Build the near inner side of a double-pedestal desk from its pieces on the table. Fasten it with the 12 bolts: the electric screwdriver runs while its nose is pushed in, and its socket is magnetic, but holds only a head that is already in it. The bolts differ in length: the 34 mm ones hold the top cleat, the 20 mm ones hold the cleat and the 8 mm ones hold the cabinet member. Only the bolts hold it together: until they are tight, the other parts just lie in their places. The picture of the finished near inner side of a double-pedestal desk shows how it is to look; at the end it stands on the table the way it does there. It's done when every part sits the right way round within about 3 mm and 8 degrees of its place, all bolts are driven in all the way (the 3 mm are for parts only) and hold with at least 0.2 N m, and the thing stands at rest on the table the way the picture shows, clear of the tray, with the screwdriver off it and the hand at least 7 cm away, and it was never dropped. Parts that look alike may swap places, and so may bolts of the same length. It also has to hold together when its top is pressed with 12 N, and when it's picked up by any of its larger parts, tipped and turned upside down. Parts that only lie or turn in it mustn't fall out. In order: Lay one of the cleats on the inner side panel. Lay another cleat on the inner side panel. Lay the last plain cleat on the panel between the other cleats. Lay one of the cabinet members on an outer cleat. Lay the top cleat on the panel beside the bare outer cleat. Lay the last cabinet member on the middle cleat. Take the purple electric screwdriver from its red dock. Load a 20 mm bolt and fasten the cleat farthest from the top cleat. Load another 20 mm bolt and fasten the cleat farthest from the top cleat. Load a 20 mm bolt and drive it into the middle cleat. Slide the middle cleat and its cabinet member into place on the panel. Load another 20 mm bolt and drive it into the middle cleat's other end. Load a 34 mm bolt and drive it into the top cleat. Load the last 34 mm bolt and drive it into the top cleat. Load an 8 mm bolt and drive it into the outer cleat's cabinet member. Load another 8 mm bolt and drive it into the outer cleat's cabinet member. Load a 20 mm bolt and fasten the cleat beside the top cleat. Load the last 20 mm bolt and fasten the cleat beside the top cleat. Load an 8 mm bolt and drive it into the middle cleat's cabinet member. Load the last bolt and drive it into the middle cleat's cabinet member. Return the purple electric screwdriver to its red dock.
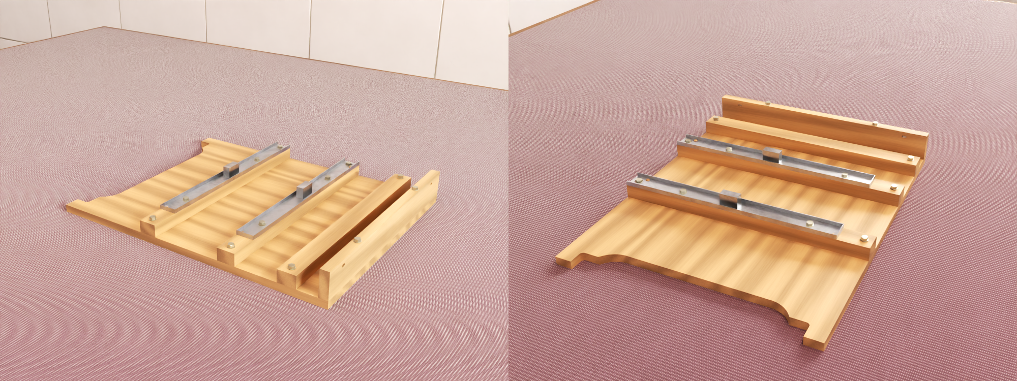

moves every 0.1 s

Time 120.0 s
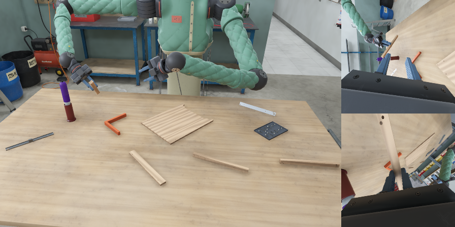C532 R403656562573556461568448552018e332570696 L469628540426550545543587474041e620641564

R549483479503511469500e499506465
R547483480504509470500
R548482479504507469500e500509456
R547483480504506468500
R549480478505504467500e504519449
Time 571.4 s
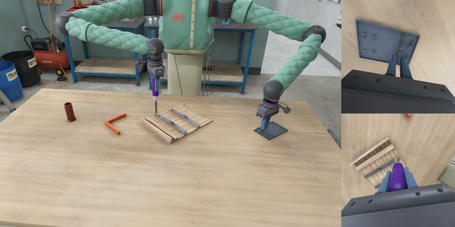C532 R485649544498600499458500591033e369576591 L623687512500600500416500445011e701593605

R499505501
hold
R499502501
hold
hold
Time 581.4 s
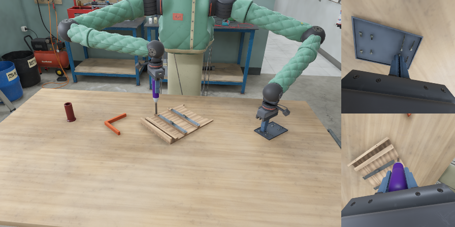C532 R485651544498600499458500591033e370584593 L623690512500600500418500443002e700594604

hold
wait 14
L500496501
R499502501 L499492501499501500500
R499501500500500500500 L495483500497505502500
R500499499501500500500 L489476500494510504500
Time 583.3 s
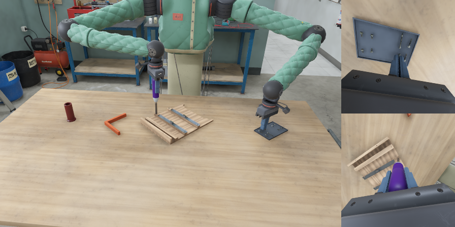C532 R485651544498600500458499591033e370584593 L622686512498600498415497447002e701593605

R501498496503500501500 L481469499489518507500
R503498493505500502500 L472465498484525509500
R505499490507500504500 L462467498480530510500
R506500487509500505500 L452471498475535511500
R507501486510500505500 L445479498471536509500
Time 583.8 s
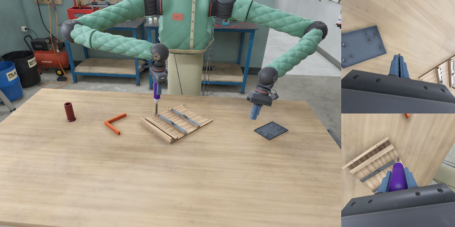C532 R487651540492599513459485590033e377584585 L606672510477594474404475493002e706590612

R507501485510500505500 L441486500468534507500
R507502485511500505500 L437488500466533505500
R506503485511500505500 L439488500465531503500e491517490
R506502486509500504500e527501480 L447488501467526501500
R505500488507500503500e525491481 L456489502471520501500
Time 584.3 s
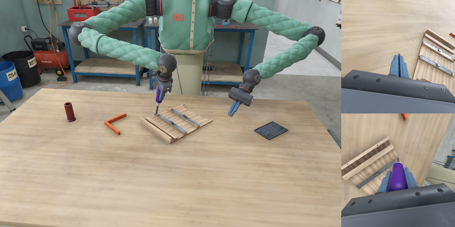C532 R491653531482592535461460583033e391584574 L575665510447565446422488562002e704596611

R505494489505500503500e523482483 L468490502479514501500
R506488489504500502500 L479492502486509500500
R510482488503500500500e520485486 L489495502492504500500
R514478487501501498500e520476485
R521473482500502495500e522477486
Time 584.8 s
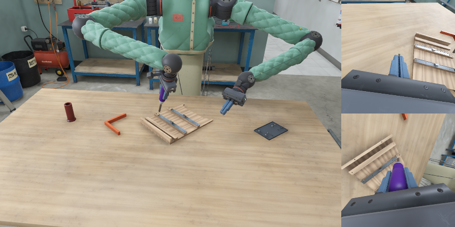C532 R495647525481589540462455581033e399574568 L567663510440554441430500571002e702602610

R529473480499502492500
R537476478499502489500
R542480477499502487500 L498501502
R545478475499503487500
R547478475498503486500e533506485
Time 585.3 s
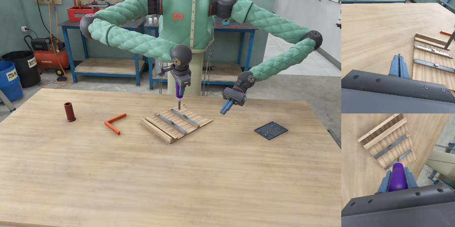C532 R518634511502592540458465584033e410572562 L567663510440554441430500571002e702601610

R548477475498503486500
R547477475498503486500
R546476476498503486500
R544479478498503487500
R537484482498503489500
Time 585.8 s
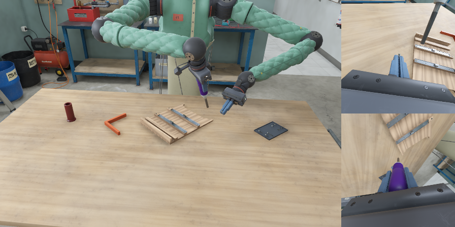C532 R542623498526590536456478587033e425574556 L567663510440554441430500571002e702602610

R530490486498502491500
R521495492499501493500
R513498497500501496500
R506500500500501498500
R501501502
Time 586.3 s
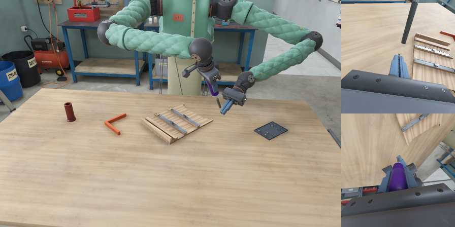C532 R551622495534588534456483588033e432577554 L567663510440554441430500571002e702602610

R499500502
hold
hold
hold
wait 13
R500498502
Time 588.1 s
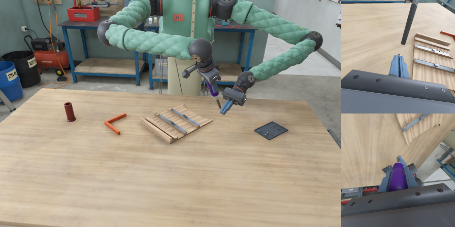C532 R551623495534588534456483588033e432577554 L567663510440554441430500571002e702602610

R501501502
R502504503e510503498
R503506504
R504506505
R503507505
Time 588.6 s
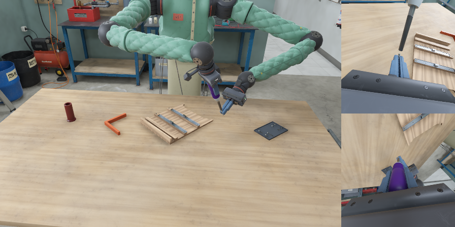C532 R553627496534588534456483588033e432578554 L567663510440554441430500571002e702602610

R502504504
R501502504
R501502504
R501503503
R501503503 L499497501
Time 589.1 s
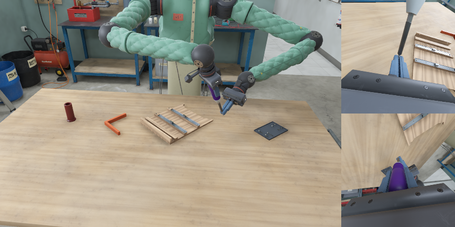C532 R554629497534588534455483588033e433579554 L567664510440555441430500571002e702602610

R501504504
R501504504
R501504504
R501503504
hold
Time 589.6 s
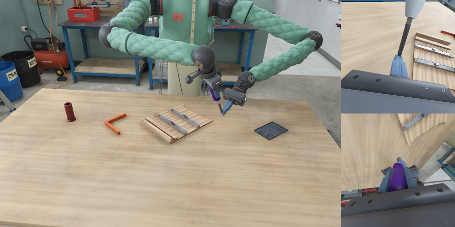C532 R554631498534588534456483588033e433580555 L567664510440555441430500571000e702602610

hold
hold
R500499502
R500498502
R499497501
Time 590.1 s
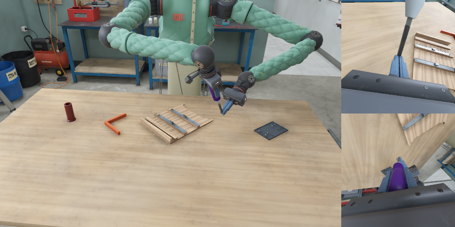C532 R554630498534588534456483588033e433580555 L567663510440555442430500571001e702601610

R498497501
R498497501
hold
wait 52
L499498501500500500515
L499498501500500500509
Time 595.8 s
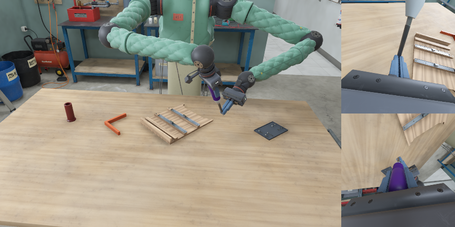C532 R554630497534588534456483588033e433580555 L567663510440554441430500571002e702602610

hold
R500497501
hold
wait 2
L501497504
L504494507
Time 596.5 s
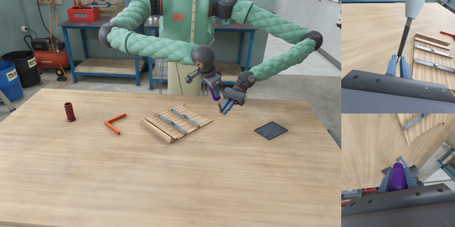C532 R554630497534588534456483588033e433580554 L567663510440554441430499571011e702601610

R496496501 L508491509501499501500
R492495500499500501500 L510490511504497502500
R483494500497500502500 L514492510509493505500
R473494500495500504500 L517494508515488509500
R460495499493500507500 L519499505522482512500
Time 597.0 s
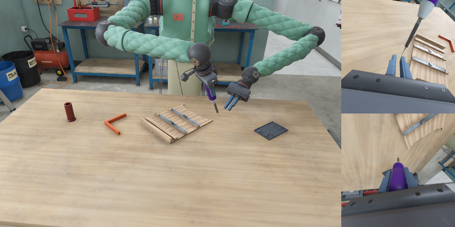C532 R548629497531590530456485589033e428577556 L574659514442557442424485563011e707596616

R451496499492500509500 L520503501528476515500
R445498500491500510500 L519506498531472517500
R440499500490500511500e467482512 L520507496532468518500
R439498500489500511500 L520506496532467517500e498504497
R440497500489500511500 L521505496531466516500
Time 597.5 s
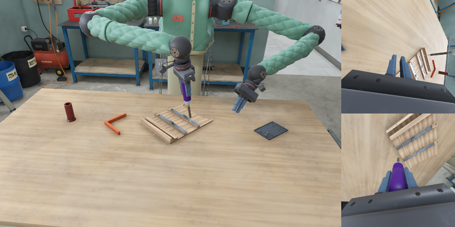C532 R519630496513598514458493591033e408567563 L585663513450571450419442498011e708596619

R445496500490500510500 L521503495530464516500
R451502502492500509500 L521507496529462515500
R463503501494500507500 L521504495528462513500
R474506500496500505500 L521504496527461512500
R484508500 L522505496526459511500
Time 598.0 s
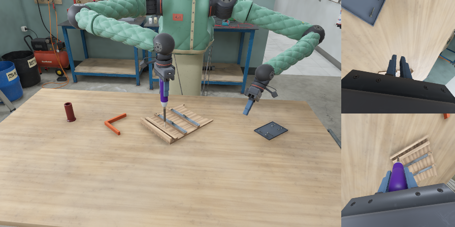C532 R498630496500600500459500591033e395562570 L595665510460582459457444429011e708596619

R494507501499499501500 L521505496524459510500
R498505501 L522504496524457510500e494504490
R500503502 L521503496523457508500
L521503496522456507500
R499498501 L521504496520455506500
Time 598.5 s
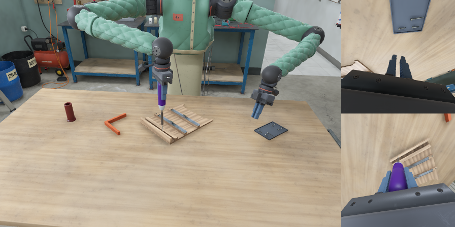C532 R495635496498600499458500591033e394563571 L608669507473592473539485409011e706598616

L522504496519454504500
L520505497517454503500
L519506497516454502500e491508486
L519508498515453501500
L518510498514453499500
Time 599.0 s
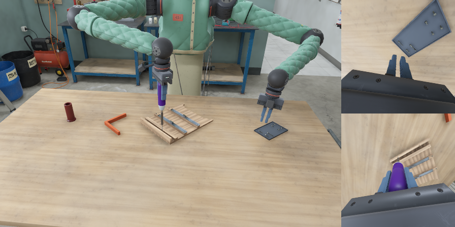C532 R495635495498600499458500591033e394564571 L618672505485598485592508461011e704600613

L517512498513452498500
L515514498511454497500
L513514498509459496500
L511514499506466496500
L508514500505474497500e489510489
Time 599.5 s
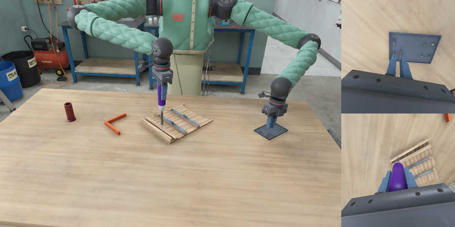C532 R495635495498600499458500591033e394563571 L627681504497600499589503545011e700606609

L505513501503484498500
L502511500501492499500
L500509501500497499500
L500505501
L499501501
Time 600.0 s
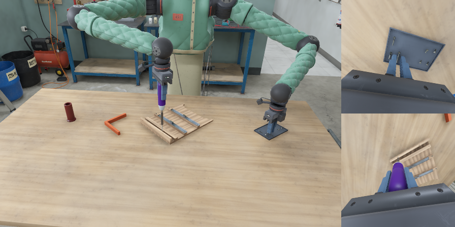C532 R495635495498600499458500591033e394563571 L629687504500600501581500559011e698608607

hold
hold
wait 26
R500499502
R501501502
R502503502
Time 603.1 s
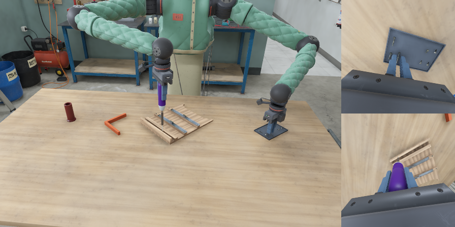C532 R495635496498600499458500591033e394563570 L628687504500600501581500559011e698608607

R502504501
R501503501
R500502501
R499500502
hold
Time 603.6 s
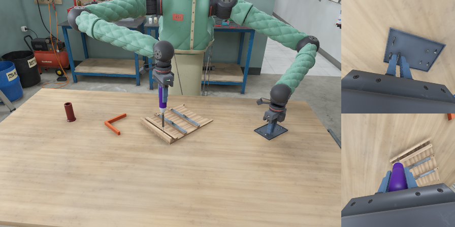C532 R496638496498600499458500591033e395565570 L628687504500600501581500559011e698608607

hold
hold
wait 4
R499500501
R499501501
hold
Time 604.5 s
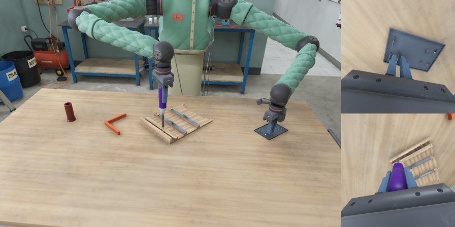C532 R496639496498600499458500591033e395565570 L628687504500600501581500559011e698608607

R499499502
R499498502
hold
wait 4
R499499501
R499502501
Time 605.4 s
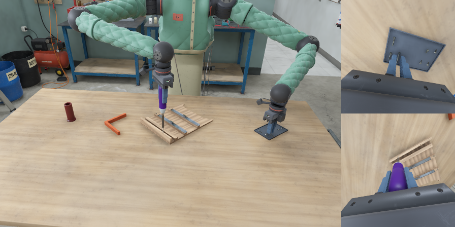C532 R496639496498600499458500591033e395565570 L628687504500600501581500559011e698608607

R499504501
R500504501
R499504501
R499504502
R499504501
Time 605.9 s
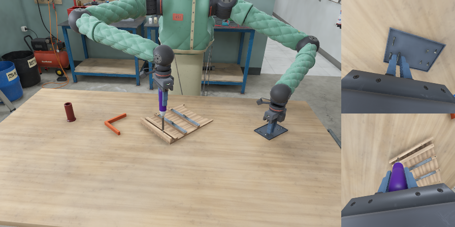C532 R496642496498600499458500591033e395567570 L628687504500600501581500559011e698608607

R499503501
R499504501
R499504501
R499504501
R499504502
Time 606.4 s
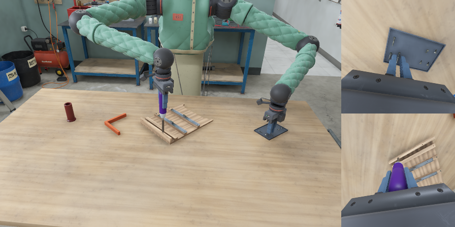C532 R496645496498600499458500591033e395569570 L628687504500600501581500559011e698608607

R499505502
hold
hold
hold
hold
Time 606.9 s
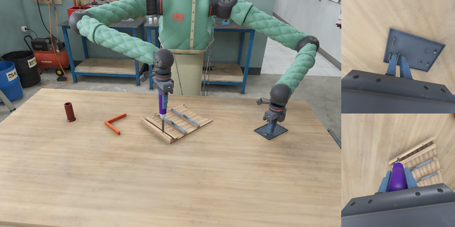C532 R496646496498600499458500591033e395569570 L628687504500600501581500559011e698608607

hold
hold
Re504531500
R499503501
R499505501
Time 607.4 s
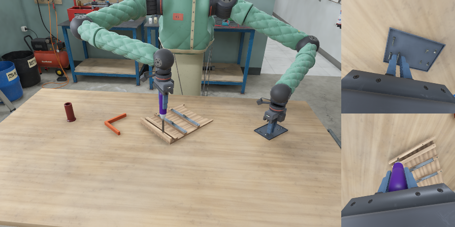C532 R496646496498600499458500591033e395576571 L629687504500600501581500559011e698608607

hold
R500503502
R499503502
hold
hold
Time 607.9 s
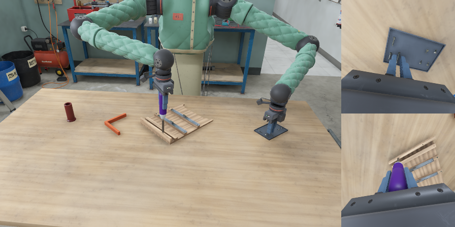C532 R496646496498600499458500591033e395576571 L629687504500600501581500559011e698608607

hold
R499504502
hold
hold
R499503501
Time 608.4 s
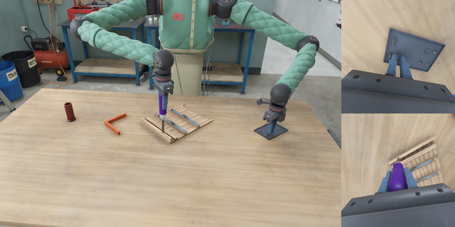C532 R496647496498600499458500591033e395576571 L628687504500600501581500559011e698608607

hold
hold
R499504502
hold
hold
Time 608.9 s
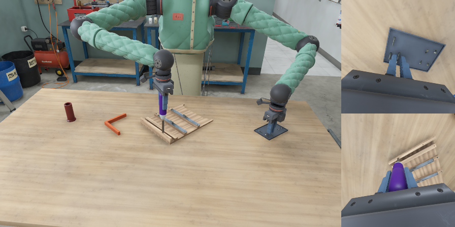C532 R496647496498600499458500591033e395576571 L628687504500600501581500559011e698608607

hold
hold
hold
hold
hold
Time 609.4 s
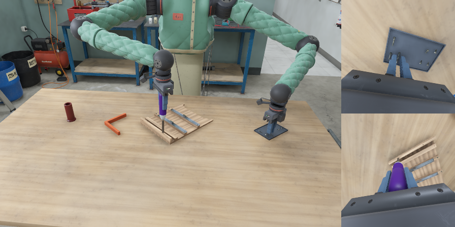C532 R496647496498600499458500591033e395576571 L628687504500600501581500559011e698608607

hold
R499504502
hold
hold
L500499501500499500500
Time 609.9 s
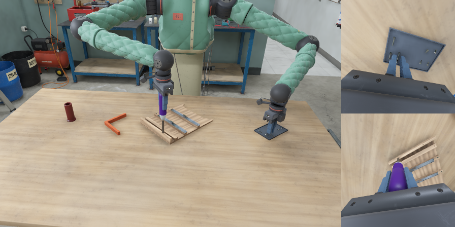C532 R496647496498600499458500591033e395576571 L628687504500600501581500559011e698608607

L500500501500497500500
L499502501500496500500
L499504501500496499500
L500504501500497499500
L500504501
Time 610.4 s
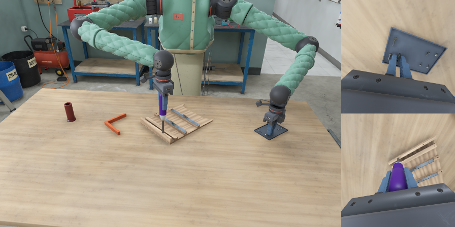C532 R496648496498600499458500591033e395577571 L629689504500600501577499563011e697609607

L499502501
R499503501 L499501501
hold
R499503502
L499499501500500500497
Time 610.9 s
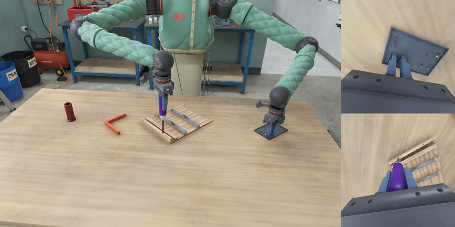C532 R496648496498600499458500591033e395577571 L629690504500600501577499564011e697609607

R499504502 L499499501500500500497
L499499501500500500497
L500499501500500500497
hold
hold
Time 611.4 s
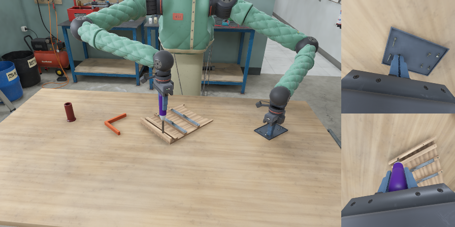C532 R496648496498600499458500591033e395577571 L629690504500600501577499564002e697609607

hold
L499499501500500500497
hold
hold
L499499501500500500504
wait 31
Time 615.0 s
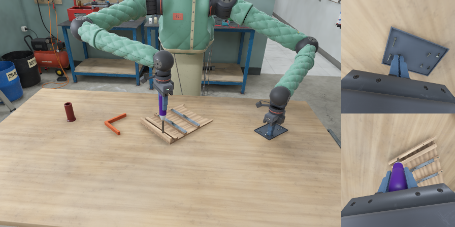C532 R496648496498600499458500591033e395577571 L629690504500600501577499564002e697609607

hold
hold
hold
hold
hold
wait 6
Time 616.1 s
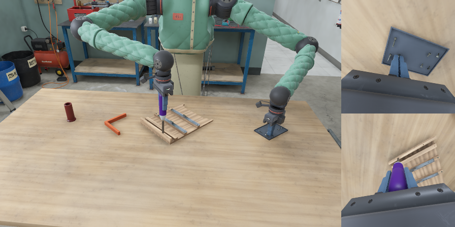C532 R496648496498600499458500591033e395577571 L629690504500600501577499564002e697609607

hold
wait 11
R499503502 L499497501
R499502501 L499493501
R500501500 L499487501499505500500
R500499499501501501500 L498481501498511501500
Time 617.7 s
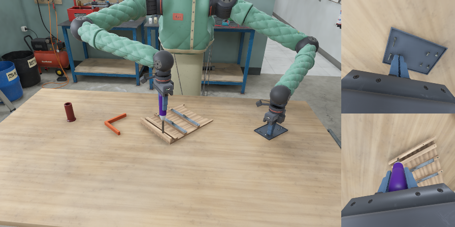C532 R496648495498600500458499591033e395577570 L628688504500600501579500562002e698608607

R502498497503501502500 L495476500496520502500
R503498493505500502500 L493472500494529503500
R504500490507500503500 L490470501492537503500
R506501487509500504500 L488469500490543503500
R507502485510500505500 L487469500489547503500
